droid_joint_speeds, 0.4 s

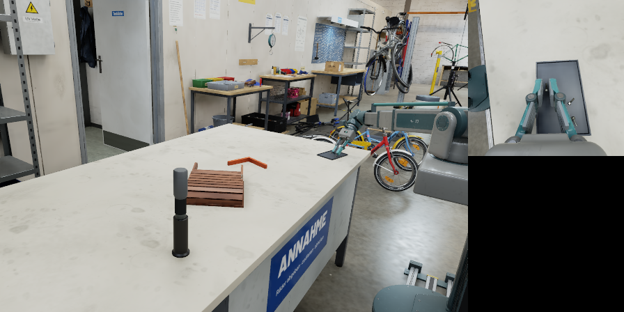R joints 44 80 97 97 39 -101 63, 559 -290 32, 20 68 -71, 96 -28 0, 11. Torso joints 580. Base. Camera 84 1434 540, 51 -80 -31, -83 -55 4

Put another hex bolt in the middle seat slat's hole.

[0.00, -0.03, 0.001, 0.001, 0.00, 0.03, -0.03, 0.88, 0.000, 0.000, 0.000, 0.000]
